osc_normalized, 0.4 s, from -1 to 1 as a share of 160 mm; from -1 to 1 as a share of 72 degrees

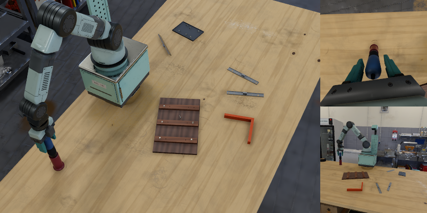R 1 -482 174, -6 -1 -100, -16 99 0, 58. Camera 917 -1001 1465, -37 53 -77, 86 51 -6

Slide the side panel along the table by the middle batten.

[0.062, 0.010, 0.392, 0.000, 0.000, 0.000, 0.07]
